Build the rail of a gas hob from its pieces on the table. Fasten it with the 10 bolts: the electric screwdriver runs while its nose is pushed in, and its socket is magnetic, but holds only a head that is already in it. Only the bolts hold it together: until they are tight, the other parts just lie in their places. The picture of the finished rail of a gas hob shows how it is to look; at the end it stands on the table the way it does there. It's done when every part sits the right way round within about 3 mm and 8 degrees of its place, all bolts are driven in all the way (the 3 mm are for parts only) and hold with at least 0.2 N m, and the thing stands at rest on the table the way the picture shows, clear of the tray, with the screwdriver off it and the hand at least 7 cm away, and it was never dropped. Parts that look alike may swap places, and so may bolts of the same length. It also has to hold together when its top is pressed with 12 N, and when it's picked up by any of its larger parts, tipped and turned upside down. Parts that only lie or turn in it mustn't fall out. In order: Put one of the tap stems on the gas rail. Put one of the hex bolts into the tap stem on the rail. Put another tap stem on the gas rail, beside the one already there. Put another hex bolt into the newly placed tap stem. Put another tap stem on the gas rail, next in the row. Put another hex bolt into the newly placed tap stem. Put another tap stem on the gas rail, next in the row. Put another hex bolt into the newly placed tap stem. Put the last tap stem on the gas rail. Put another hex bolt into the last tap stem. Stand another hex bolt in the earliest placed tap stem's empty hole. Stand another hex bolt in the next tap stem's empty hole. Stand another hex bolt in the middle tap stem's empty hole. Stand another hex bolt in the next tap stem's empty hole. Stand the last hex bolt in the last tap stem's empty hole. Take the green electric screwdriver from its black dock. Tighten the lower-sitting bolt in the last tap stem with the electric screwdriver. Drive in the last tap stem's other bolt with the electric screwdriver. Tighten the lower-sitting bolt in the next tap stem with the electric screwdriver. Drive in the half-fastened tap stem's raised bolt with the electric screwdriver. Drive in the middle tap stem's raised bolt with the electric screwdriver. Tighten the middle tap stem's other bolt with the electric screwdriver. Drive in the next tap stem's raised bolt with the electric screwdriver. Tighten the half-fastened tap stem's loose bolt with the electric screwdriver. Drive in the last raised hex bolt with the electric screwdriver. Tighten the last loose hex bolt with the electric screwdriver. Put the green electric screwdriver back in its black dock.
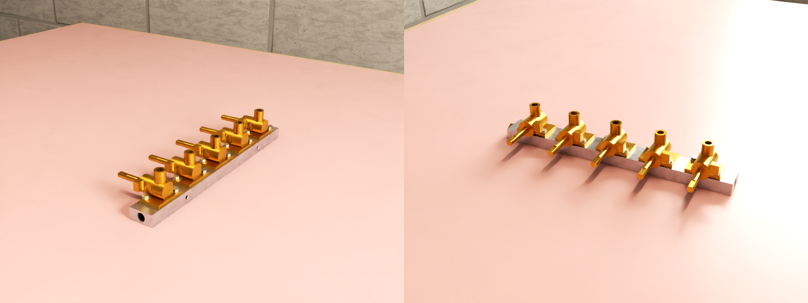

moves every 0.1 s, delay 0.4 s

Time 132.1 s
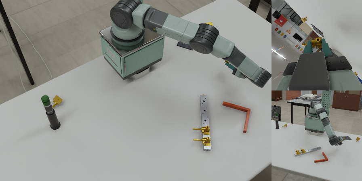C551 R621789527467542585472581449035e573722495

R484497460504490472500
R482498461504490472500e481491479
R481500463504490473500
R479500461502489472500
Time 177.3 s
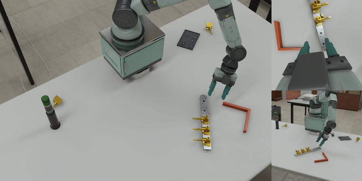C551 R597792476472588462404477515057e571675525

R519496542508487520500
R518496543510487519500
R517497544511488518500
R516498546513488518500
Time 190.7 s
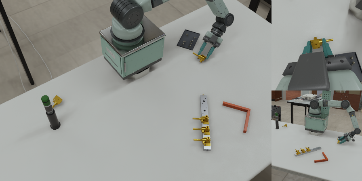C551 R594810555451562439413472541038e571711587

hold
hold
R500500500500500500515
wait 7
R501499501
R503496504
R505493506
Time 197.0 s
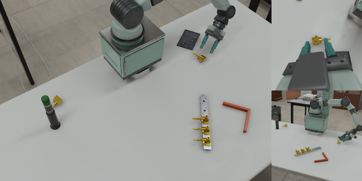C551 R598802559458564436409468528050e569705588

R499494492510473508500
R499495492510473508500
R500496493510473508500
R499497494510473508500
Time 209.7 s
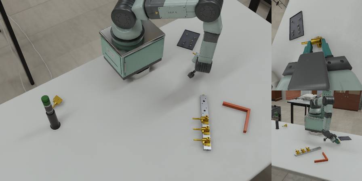C551 R592810553516562577587528459035e576693513

R498472468473498495500e473449531
R498478462472498496500
R497483459471498497500
R497487457470498498500
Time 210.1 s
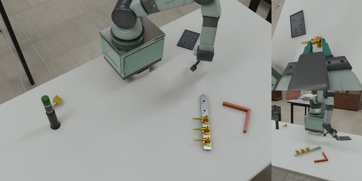C551 R592798548517575564590515458035e570677519

R497490455469497499500
R497492455470497501500
R496493454469498503500
R496496455469498504500e502502516
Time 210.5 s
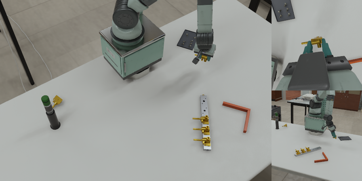C551 R591789532521593529591492459035e559658530

R495498455469498506500e508508510
R494500455470498507500
R493502455470499509500
R495504455470499510500
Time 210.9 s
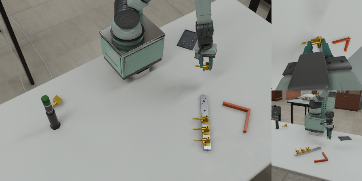C551 R589786512519597486593478470035e554653539

R494507456471500511500
R494511456471501512500
R494517459472501512500
R495524463473500513500
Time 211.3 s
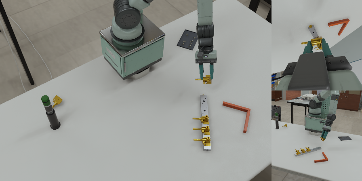C551 R587786493510584446596477483035e560659545

R496528471476500512500
R497530482481499510500
R498526492488499507500
R499520497494499504500
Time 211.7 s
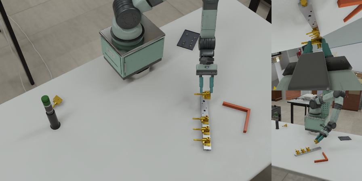C551 R585791476497556417599489489035e573679552

R499513499
R500506500
hold
hold
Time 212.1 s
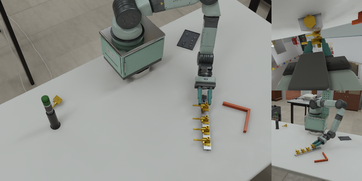C551 R584803469492534406600499491035e582706555

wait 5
R500500500
hold
R500501500
R501503499
R501504499
hold
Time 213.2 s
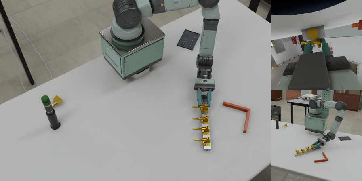C551 R584805469492533406600499492035e582710555

R500501500
R500501500
R500501500
R500501500
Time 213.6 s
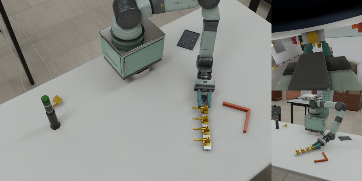C551 R584806468492533406600500492035e583711554

R500502500
R500502500500500501500
R500499500500500500500
R500498499
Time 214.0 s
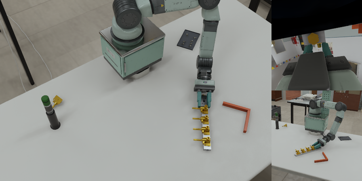C551 R584807468492533406600499492035e583712554

hold
hold
hold
hold
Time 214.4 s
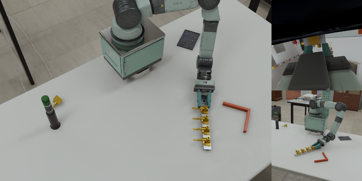C551 R584807468492533406600500492035e583712554

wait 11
R501500501
R501501500
hold
hold
R500502500
R500503499
hold
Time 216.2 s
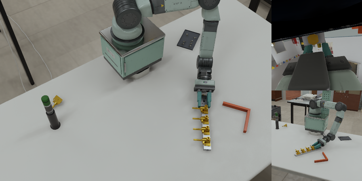C551 R584807468492533406600500491035e583712554

R500500500
hold
hold
hold
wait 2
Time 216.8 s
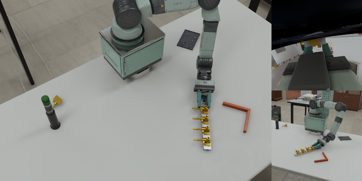C551 R584807468492533406600499491035e583713554

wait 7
R500500500500500500514
R501500500500500501509
hold
hold
hold
R500499502
R500498505
R501497510
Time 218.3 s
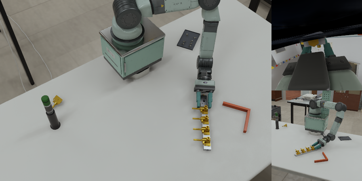C551 R584807468492533406600500491044e583713554

R501495513
R501495513
R501496511
R501498507
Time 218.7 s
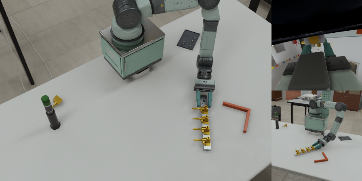C551 R584807470492533406600500491044e583712555

hold
hold
R500500500
hold
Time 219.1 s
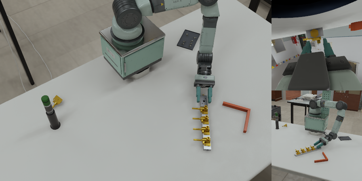C551 R584805475492533406600500492044e582709558

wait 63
R500499500500500500494
R500493503
R499487508499499499500
R499483521499498500500
R499482534499497501500
R499484545499496502500
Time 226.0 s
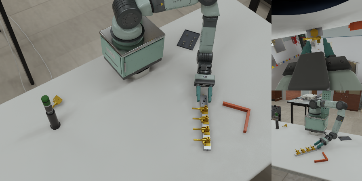C551 R584805475492533406600500491042e582709558

R499487552500495503500
R499490553500494503500
R499493555501494502500
R498495555501494502500
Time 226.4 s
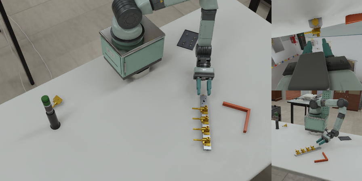C551 R584798484495532405600500494038e579702564

R498495555501494502500
R498497555501494502500
R498499556501494501500
R498501556502494500500
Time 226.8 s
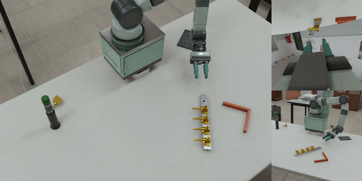C551 R583794507502532405600504503038e572695577

R498501557503494500500
R498502555503495500500
R499504555504495500500
R499506555504495500500
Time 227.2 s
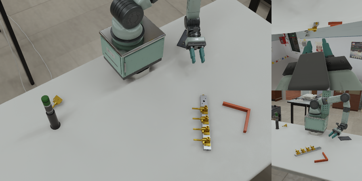C551 R582792531510534406599506513038e565691588

R498507556505495500500
R497508557506496500500
R498510555507496500500
R498513555507496500500
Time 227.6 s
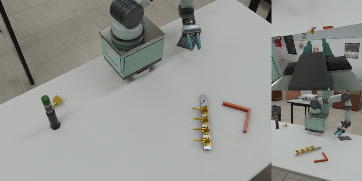C551 R581793555518539409598505521038e558691596

R497515553508496500500
R498516543507497500500
R499516534506498500500e501517505
R500514520504499500500
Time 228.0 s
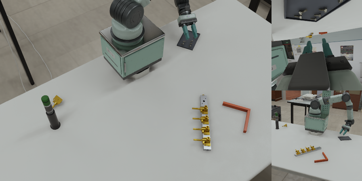C551 R580797580523546414596503528038e553694603

R501512510
R500508504
hold
hold
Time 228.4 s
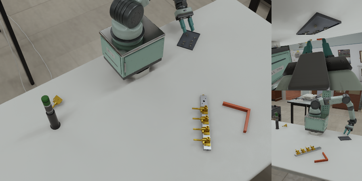C551 R579803599527554420595500532038e550700608

hold
hold
hold
hold
